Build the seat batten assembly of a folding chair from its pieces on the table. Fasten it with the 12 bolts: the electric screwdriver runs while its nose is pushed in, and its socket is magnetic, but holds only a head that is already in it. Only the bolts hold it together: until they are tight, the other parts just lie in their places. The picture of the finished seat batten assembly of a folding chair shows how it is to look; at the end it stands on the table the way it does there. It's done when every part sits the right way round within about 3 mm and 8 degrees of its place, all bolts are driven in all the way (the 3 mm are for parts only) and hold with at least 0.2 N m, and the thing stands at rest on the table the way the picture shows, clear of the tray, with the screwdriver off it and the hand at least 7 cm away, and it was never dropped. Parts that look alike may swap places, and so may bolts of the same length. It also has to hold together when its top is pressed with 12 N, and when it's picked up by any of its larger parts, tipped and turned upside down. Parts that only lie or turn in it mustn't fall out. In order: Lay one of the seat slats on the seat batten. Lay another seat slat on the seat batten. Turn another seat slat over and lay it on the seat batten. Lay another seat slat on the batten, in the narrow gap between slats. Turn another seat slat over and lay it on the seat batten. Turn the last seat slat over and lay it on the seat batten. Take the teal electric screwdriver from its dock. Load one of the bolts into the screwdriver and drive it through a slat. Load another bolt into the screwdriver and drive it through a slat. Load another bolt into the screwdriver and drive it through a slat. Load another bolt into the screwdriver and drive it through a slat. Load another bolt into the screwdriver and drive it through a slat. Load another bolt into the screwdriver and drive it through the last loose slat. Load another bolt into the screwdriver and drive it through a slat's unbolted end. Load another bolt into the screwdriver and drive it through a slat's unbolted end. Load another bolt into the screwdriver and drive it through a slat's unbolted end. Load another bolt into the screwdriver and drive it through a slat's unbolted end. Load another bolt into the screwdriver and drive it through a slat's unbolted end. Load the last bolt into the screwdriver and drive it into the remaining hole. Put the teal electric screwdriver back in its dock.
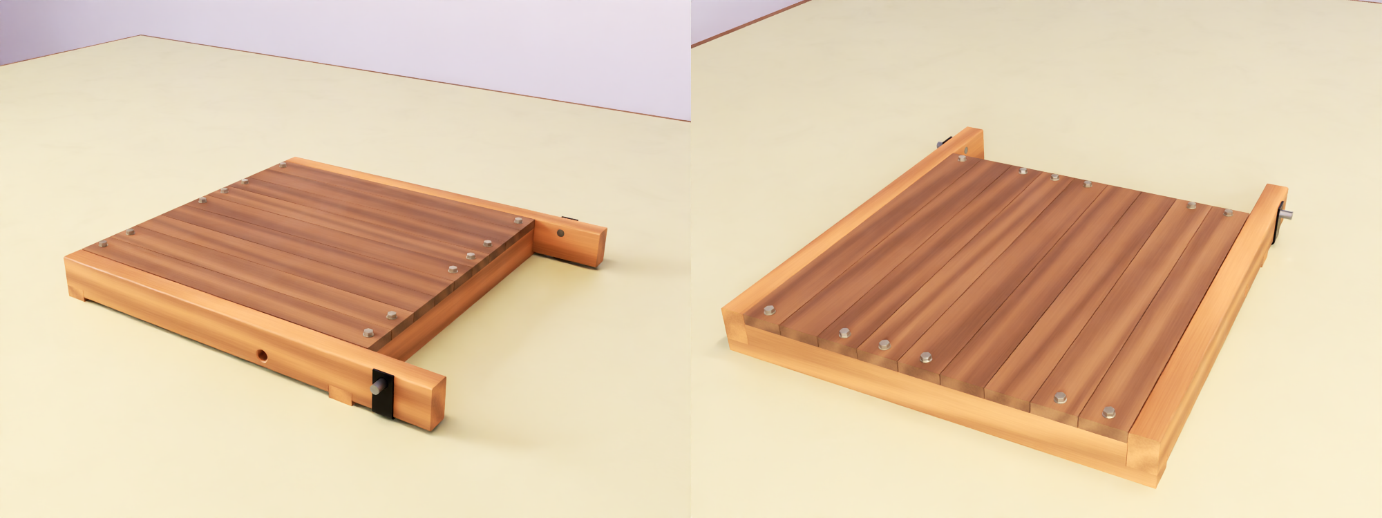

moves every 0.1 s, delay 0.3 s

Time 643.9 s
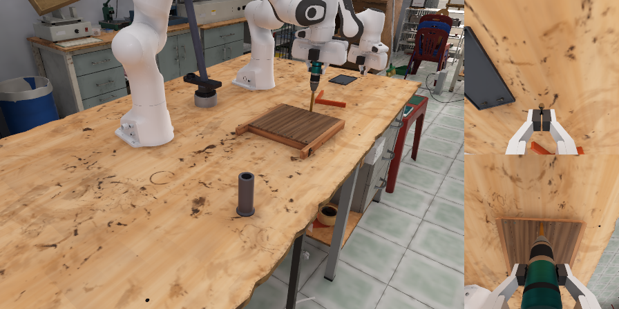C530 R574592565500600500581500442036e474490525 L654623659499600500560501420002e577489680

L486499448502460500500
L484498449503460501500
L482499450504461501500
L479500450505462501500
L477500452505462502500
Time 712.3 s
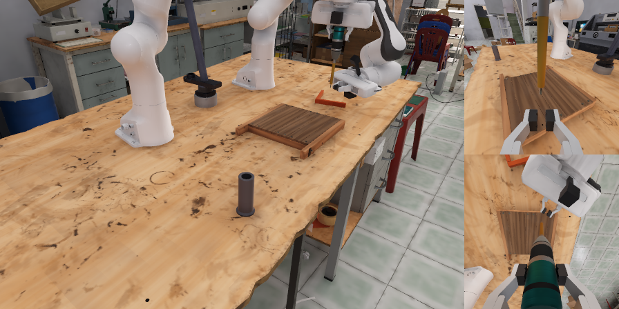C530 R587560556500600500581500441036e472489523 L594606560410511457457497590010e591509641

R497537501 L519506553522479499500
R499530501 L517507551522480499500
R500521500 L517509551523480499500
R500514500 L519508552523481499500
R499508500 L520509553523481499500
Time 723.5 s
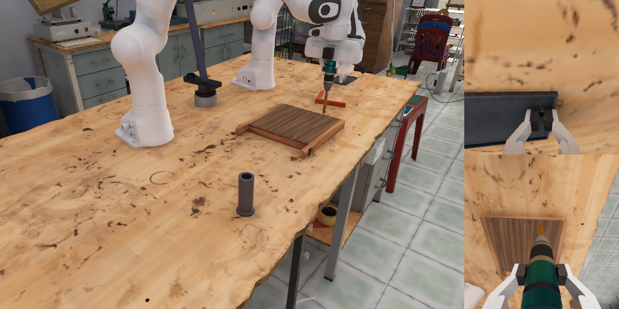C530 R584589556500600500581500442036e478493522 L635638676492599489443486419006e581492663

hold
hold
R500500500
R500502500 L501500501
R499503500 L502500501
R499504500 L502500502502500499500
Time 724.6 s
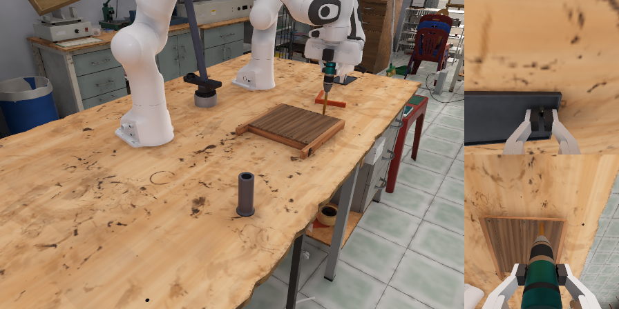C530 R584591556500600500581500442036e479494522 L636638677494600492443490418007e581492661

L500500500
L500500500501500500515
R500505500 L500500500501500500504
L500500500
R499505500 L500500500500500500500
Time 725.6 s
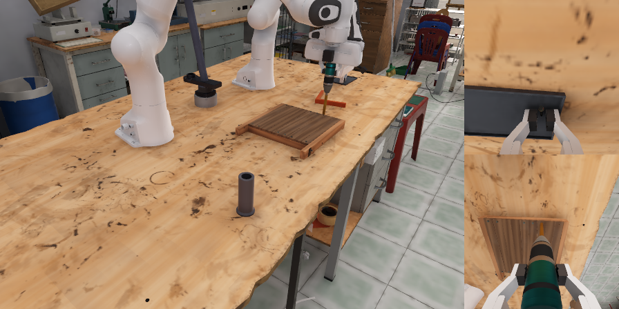C530 R584591556500600500581500442036e479494522 L636638678500600500443500418011e581492657

R499505500 L495501504
L496501502
R499505500 L498502502e501502495
hold
hold
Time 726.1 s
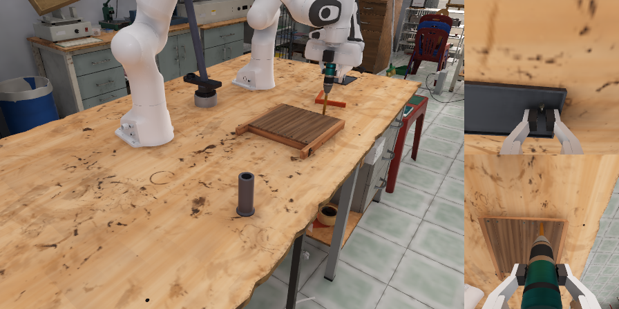C530 R584592556500600500581500442036e479494522 L634638679500600500443500418011e581492656

R499505500 L500500500
hold
hold
R500505500
hold
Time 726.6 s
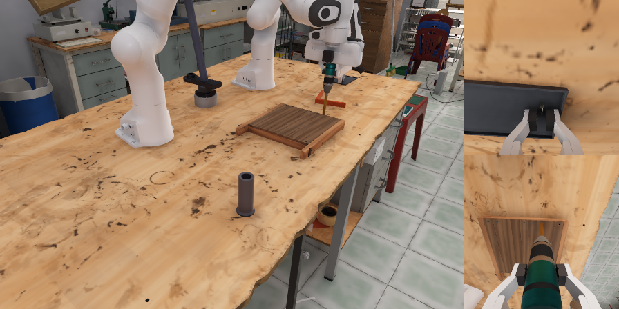C530 R584592556500600500581500442036e479494522 L634638679500600500443500418011e581493655

R499505499
R499505499
hold
R500505500
hold
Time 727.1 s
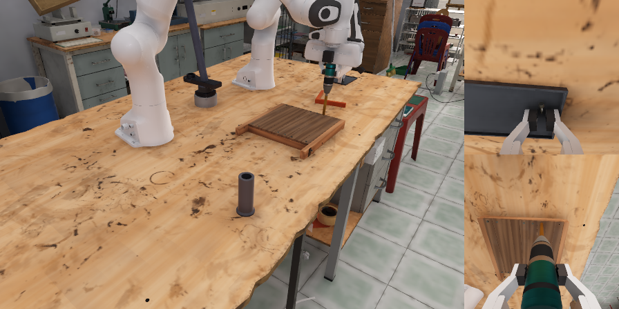C530 R584592556500600500581500442036e479494522 L634638679500600500443500418011e581493655

hold
R500506500
hold
hold
R499505500
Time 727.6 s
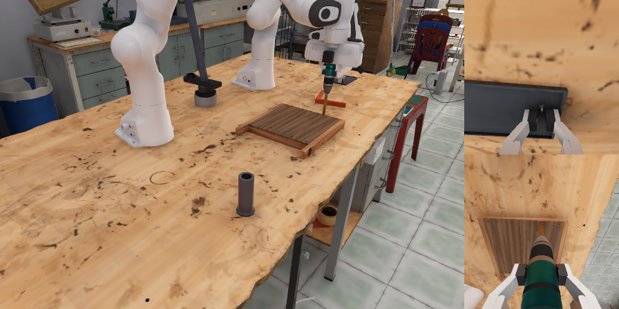C530 R584592556500600500581500442036e479495522 L634638679500600500443500418011e581493655

hold
hold
hold
hold
R500505499
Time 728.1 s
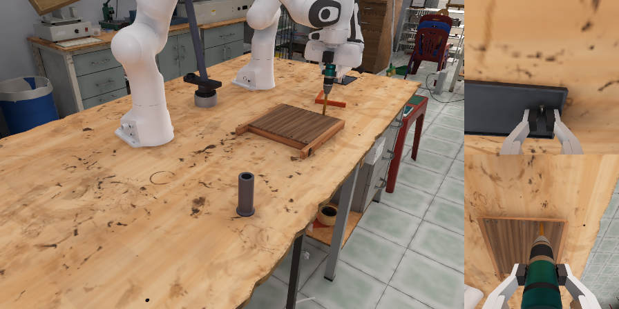C530 R584592556500600500581500442036e479495522 L634638679500600500443500418011e581493655

hold
hold
hold
hold
hold
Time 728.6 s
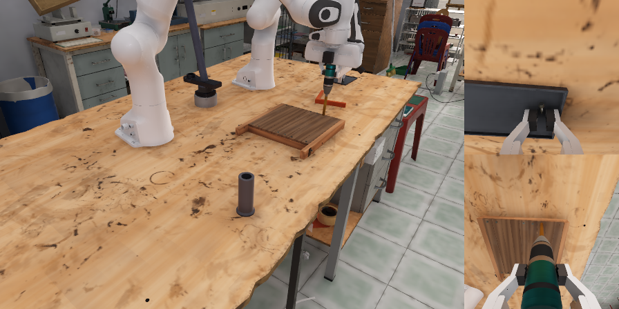C530 R584592556500600500582500442036e480495522 L634638679500600500443500418011e581493655

R499505500
hold
hold
hold
hold
hold
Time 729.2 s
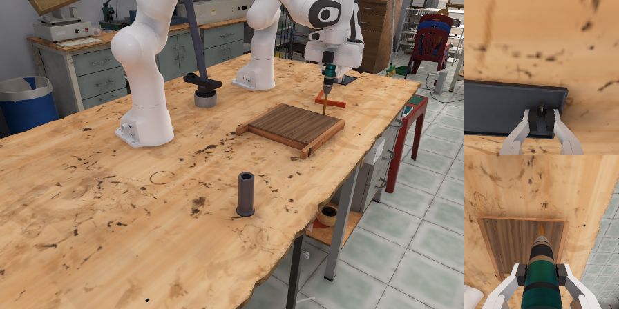C530 R584593556500600500581500442036e479495522 L634638679500600500443500418011e581493655

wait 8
L500500500500500500497
hold
hold
hold
L500500500500500500497
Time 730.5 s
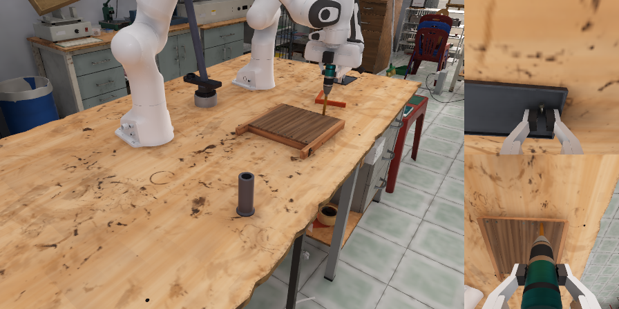C530 R584593556500600500581500442036e480495522 L634638679500600500443500418011e581493655

hold
hold
hold
hold
L500500500500500500504
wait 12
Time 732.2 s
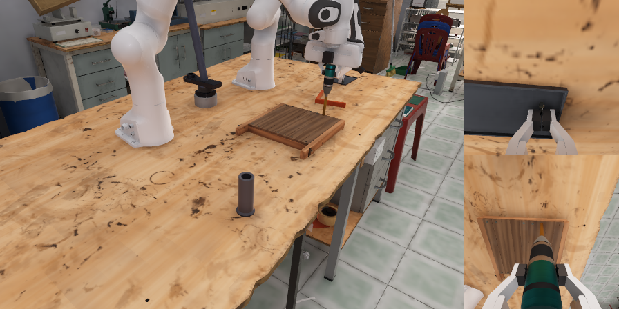C530 R584593556500600500581500442036e480495522 L634638679500600500443500418002e581493655

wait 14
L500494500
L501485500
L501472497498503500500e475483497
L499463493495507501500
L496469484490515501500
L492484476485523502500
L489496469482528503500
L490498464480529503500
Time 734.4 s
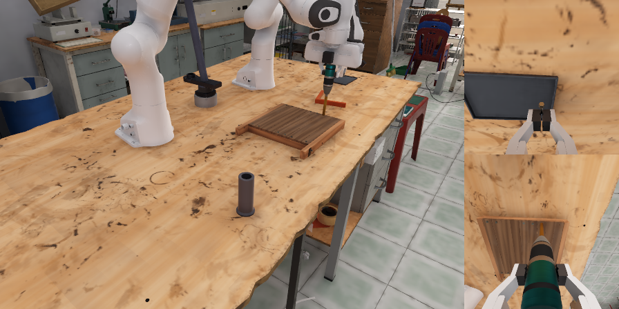C530 R584593556500600500581500442036e480495522 L634628678500600497439497421002e572486655

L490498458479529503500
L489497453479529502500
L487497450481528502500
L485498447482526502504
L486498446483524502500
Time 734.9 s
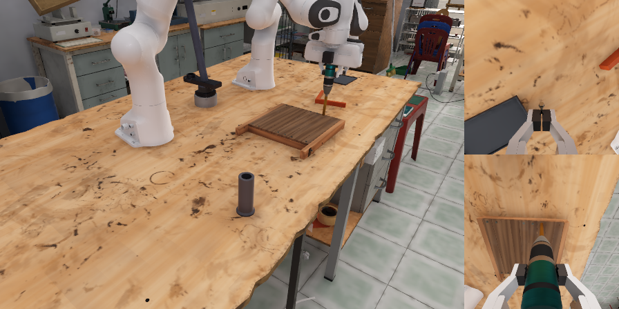C530 R584593556500600500581500442036e479495522 L630624661488594469411476462002e567483661

L486498445484522502500
L486497445486520502500
L485497445487519502500
L484498445488518502500
L484498446488517502500
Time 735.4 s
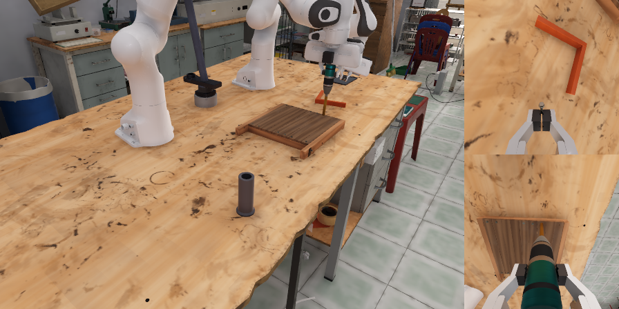C530 R584592556500600500581500442036e480495522 L623622635466581452406470514002e570485657

L484498446488516501500
L484497446489515501500
L484497445490514501500
L485499445490514502500
L485499444490514502500
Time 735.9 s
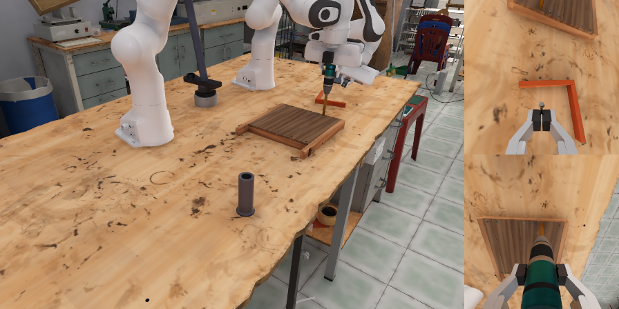C530 R584592556500600500581500442036e479495522 L615621607448570450417474550002e573488649

L485497443490514501500
L485496443490513501500
L485498446491513501500
L485499448491512501500
L486499448490512501500
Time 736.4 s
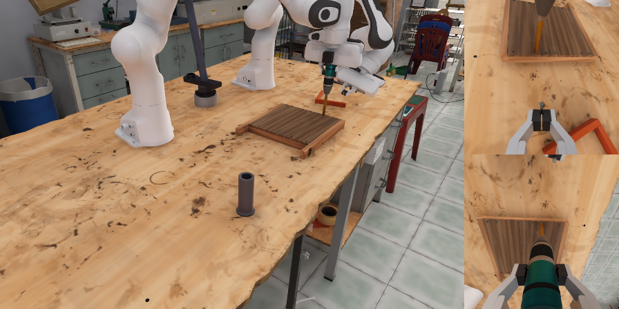C530 R584593556500600500581500442036e479495522 L607619578434560454434483573002e577495640

L486501450491511501500
L487504455492510501500
L490512468495507501500
L495521485497503501500
L498522496499500500500
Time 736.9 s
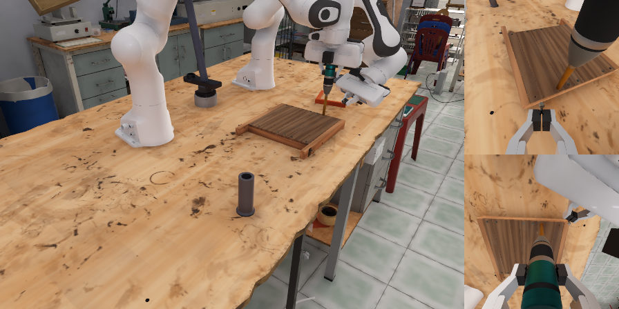C530 R584593556500600500581500442036e479495522 L600618551424552462453495588002e581504629

L500517500
L500511500
L500508501e499504495
L499505500
hold
